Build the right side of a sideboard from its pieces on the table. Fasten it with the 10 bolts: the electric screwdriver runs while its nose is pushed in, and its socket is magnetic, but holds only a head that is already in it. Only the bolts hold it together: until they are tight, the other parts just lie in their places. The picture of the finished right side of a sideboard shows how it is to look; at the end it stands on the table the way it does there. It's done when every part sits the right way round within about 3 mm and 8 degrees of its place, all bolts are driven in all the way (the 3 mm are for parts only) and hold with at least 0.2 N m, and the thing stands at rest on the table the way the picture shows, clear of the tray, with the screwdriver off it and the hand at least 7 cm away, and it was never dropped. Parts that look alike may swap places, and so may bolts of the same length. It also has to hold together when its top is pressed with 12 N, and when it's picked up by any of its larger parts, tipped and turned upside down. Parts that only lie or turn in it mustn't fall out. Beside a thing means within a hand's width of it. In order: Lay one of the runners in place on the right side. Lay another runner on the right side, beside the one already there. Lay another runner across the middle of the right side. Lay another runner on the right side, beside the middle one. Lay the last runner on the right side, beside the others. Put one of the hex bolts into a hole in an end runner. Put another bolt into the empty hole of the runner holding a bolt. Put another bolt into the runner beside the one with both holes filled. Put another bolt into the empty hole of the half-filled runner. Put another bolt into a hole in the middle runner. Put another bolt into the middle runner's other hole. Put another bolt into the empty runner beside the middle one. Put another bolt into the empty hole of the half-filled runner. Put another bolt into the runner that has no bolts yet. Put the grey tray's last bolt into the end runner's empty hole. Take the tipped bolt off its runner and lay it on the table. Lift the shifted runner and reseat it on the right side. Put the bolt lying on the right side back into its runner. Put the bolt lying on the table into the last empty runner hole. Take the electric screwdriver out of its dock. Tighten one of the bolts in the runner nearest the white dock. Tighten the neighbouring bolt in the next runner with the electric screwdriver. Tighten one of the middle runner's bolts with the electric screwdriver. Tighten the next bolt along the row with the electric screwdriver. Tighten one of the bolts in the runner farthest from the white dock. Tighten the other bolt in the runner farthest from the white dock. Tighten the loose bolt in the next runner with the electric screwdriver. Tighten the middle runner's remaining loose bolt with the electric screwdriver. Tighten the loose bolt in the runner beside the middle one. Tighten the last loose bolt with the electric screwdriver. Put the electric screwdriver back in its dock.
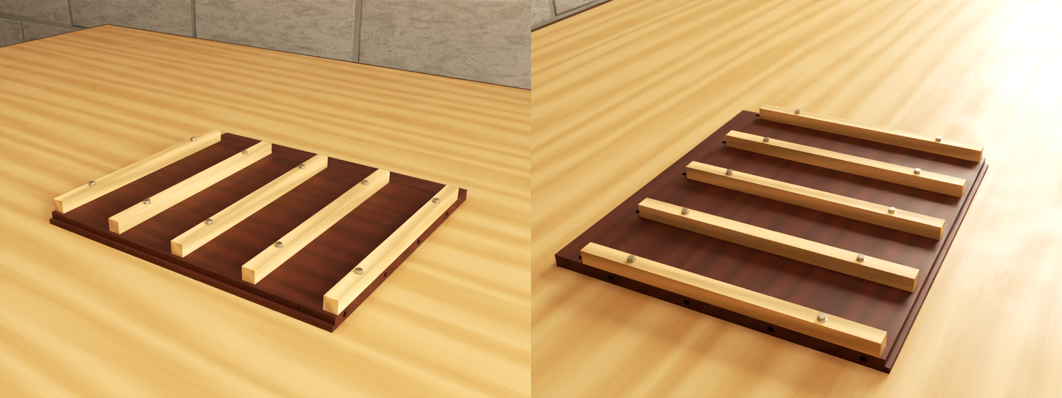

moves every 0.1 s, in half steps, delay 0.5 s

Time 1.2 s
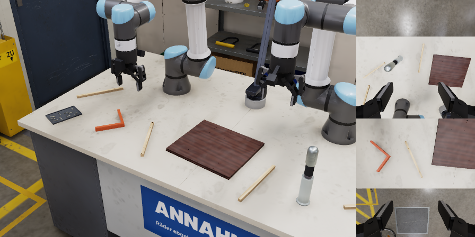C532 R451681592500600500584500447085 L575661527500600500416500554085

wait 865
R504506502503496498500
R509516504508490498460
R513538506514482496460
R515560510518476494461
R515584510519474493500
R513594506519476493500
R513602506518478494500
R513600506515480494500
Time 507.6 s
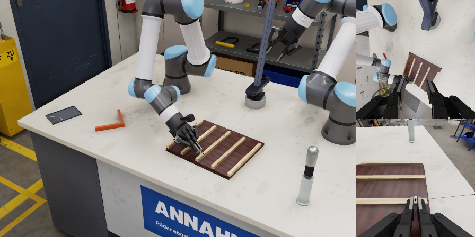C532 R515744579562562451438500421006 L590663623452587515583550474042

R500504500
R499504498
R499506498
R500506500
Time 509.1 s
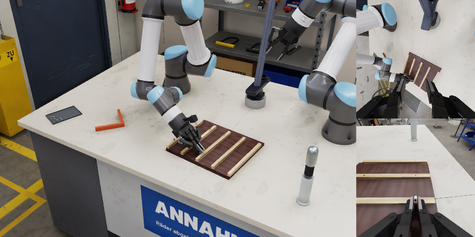C532 R517747581562562452438500421006 L590663623452587515583550474042

hold
hold
hold
hold
hold
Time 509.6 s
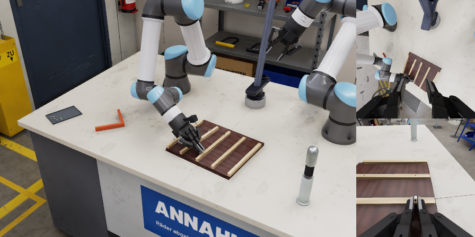C532 R517747581562562452438500421006 L590663623452587515583550474042

hold
hold
hold
hold
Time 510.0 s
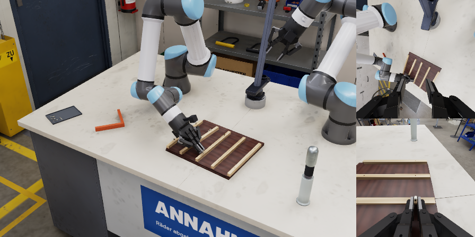C532 R517747581562562452438500421006 L590663623452587515583550474042

hold
hold
hold
hold
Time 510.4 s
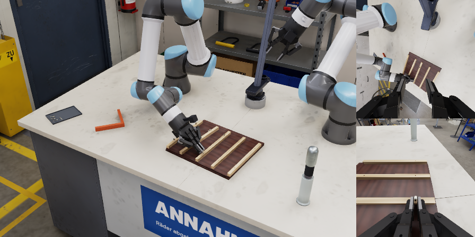C532 R517747581562562452438500421006 L590663623452587515583550474042

hold
hold
hold
hold
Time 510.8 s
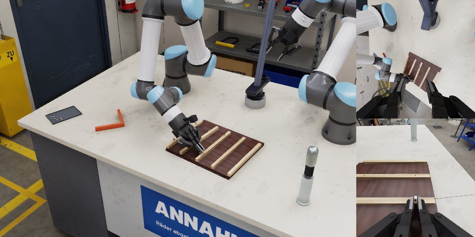C532 R517747581562562452438500421006 L590663623452587515583550474042

hold
hold
hold
hold
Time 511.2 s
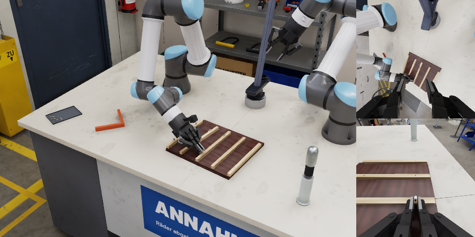C532 R517747581562562452438500421006 L590663623452587515583550474042

hold
hold
hold
hold
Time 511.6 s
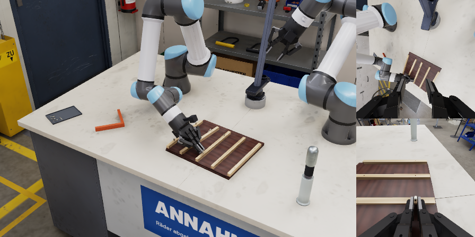C532 R517747581562562452438500421006 L590663623452587515583550474042

hold
hold
hold
hold
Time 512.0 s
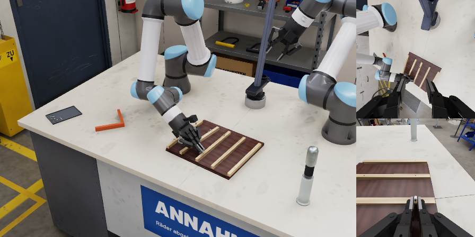C532 R517747581562562452438500421006 L590663623452587515583550474042

hold
hold
R500500500500500500514
R500500500500500500506
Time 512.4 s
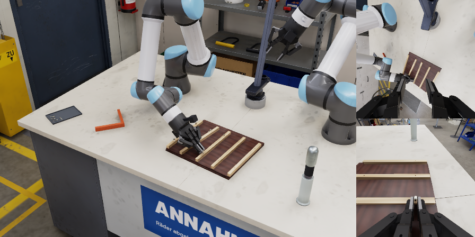C532 R517747581562562452438500421006 L590663623452587515583550474042

hold
hold
hold
hold
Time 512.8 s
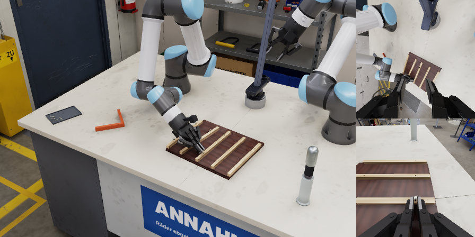C532 R517747581562562452438500421006 L590663623452587515583550474042

R497496502
R493486504
R485476509498498501500
R468468517496490505500
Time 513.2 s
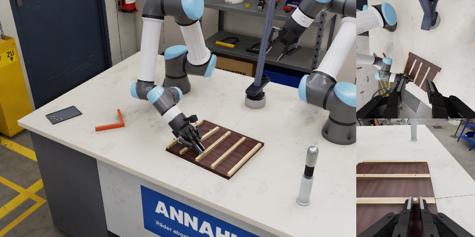C532 R517747581562562452438500421012 L590663623452587515583550474042

R452466524492482507500
R441474530487476510500
R436484533485470514500
R433490533486468515500
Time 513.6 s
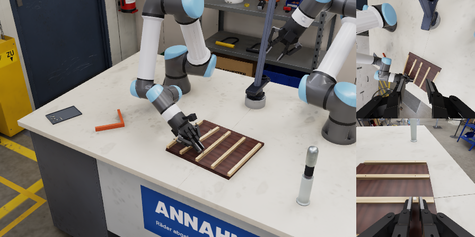C532 R516744582562562452439500421012 L590663623452587515583550474042

R433490533488466514500
R431490532486466515500
R431492532486466515500
R434494530486466515500
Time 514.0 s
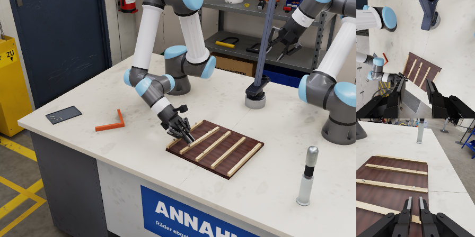C532 R503738588565562456453488413012 L590663623452587515583550474042

R432494531486466515500
R433496533486466515500
R433498533486466515500
R432498534485466514500
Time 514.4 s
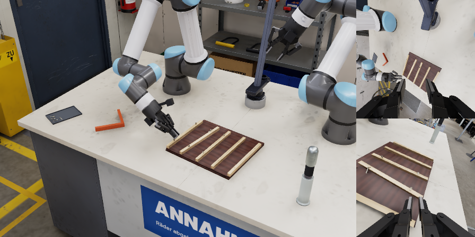C532 R489736595568565465477473406012 L590663623452587515583550474042

R432500534485468514500
R431502532486466515500
R432502531486466515500
R431500529486466515500
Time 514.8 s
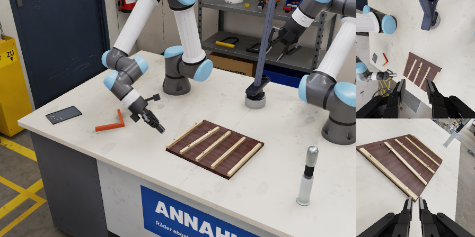C532 R474735602568569474504460408012 L590663623452587515583550474042

R431500529486466515500
R433500528486466515500
R431500529485466514500
R430502530485466514500
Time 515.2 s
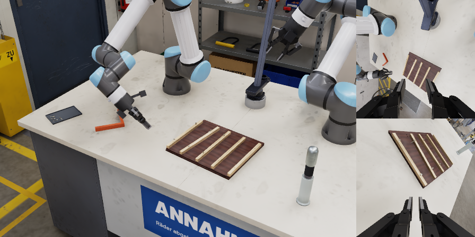C532 R459735610566573481530452418012 L590663623452587515583550474042

R428504531486468515500
R430504530486468515500
R430504530484468516500
R431504532483466515500
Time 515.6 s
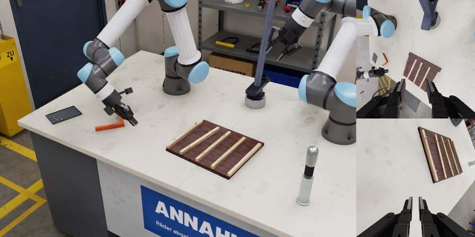C532 R445735616562578488554447435012 L590663623452587515583550474042

R432504534485466514500
R431504532486468515500
R431504529486468515500
R431506532486468515500
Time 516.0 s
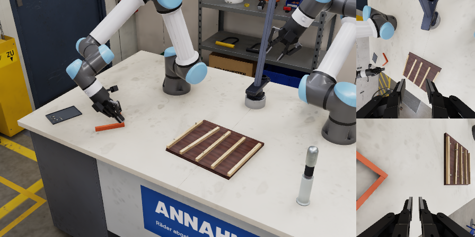C532 R429736623555583492573447457012 L590663623452587515583550474042

R431506532483468515500
R429504533483468515500
R431504532486468515500
R432506531486468515500
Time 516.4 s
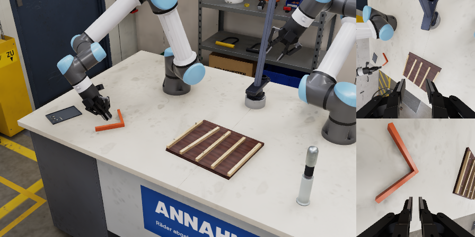C532 R414736630548588495586452483012 L590663623452587515583550474042

R431508529484468516500
R431508529483468515500
R431506529483468515500
R433508528486468515500
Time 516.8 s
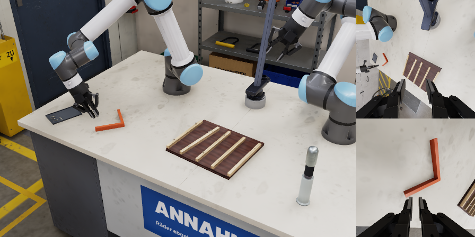C532 R399737637540592495591461510012 L590663623452587515583550474042

R433510528486468515500
R432512531483468515500
R434514530483468515500
R435514527485470514500
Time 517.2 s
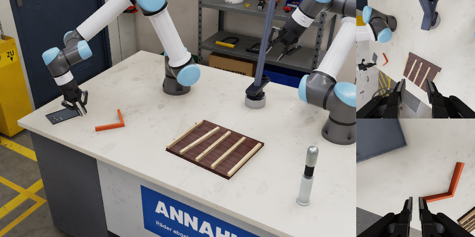C532 R384739644531595491589474537012 L590663623452587515583550474042

R440512524487472513500
R457510518490480511500
R473506514493488509500
R487502505
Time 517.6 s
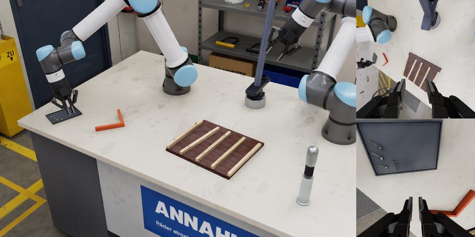C532 R369741650524596487579489560012 L590663623452587515583550474042

hold
R500500500500500500500
hold
hold
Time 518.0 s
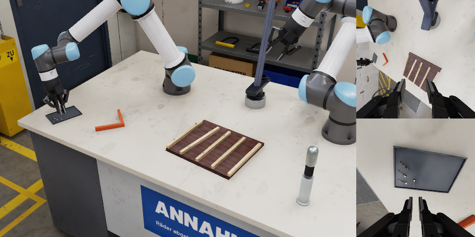C532 R359744655519597483569499573012 L590663623452587515583550474042

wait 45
R500502500499500498500
R497504502495500496500
R494508506490502492503
R492514510486504485500
R490520511482504481494
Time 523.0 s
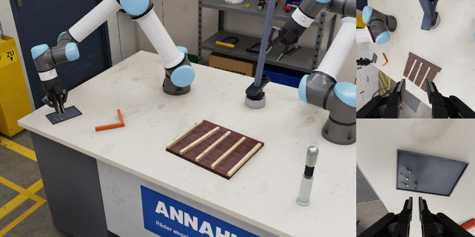C532 R359744655519597482568500573012 L590663623452587515583550474042

R490522511479504480500
R491518508480504482500
R494516506487504487500
R498514504492502491500
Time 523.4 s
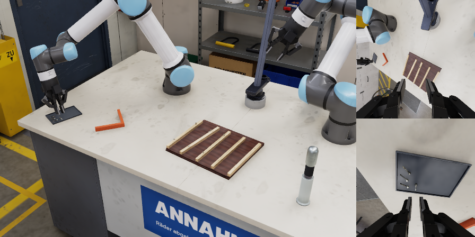C532 R357745656525594476569500572015 L590663623452587515583550474042

R498512501
R501512502
R500506500
R500504500
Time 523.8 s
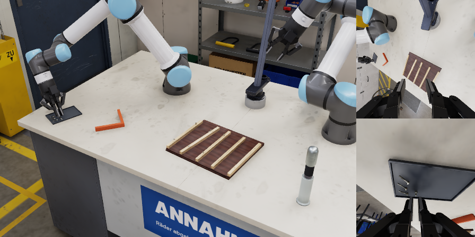C532 R356750658536586464572500570010 L590663623452587515583550474042

R500504500
R500504500500500500495
R500504500500500500495
hold
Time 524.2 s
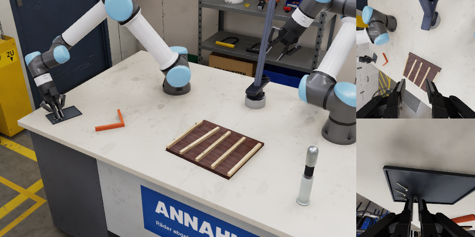C532 R356752658537585462572500570010 L590663623452587515583550474042

hold
hold
hold
hold
hold
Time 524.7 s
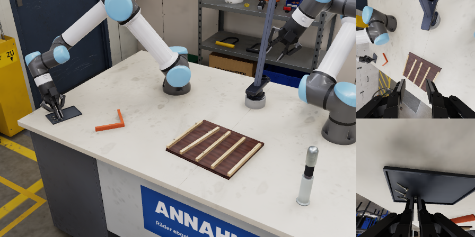C532 R355752658537585462572500570006 L590663623452587515583550474042

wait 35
R502498499
R503488498501500502500
R515472491505500504500
R534460480511500510500
R555460467518500515500
R570462458522500517500
R584466450523500519500
R589470450522500522500
R590478449521500520500
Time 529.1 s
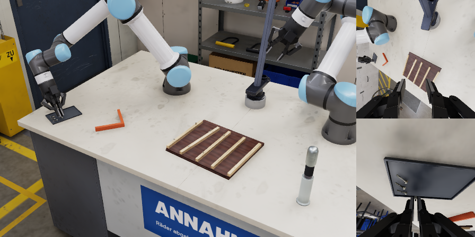C532 R359746656534587465572500570006 L590663623452587515583550474042

R590482449523500519500
R589488447523498519500
R589490447520498518500
R590494449519498517500
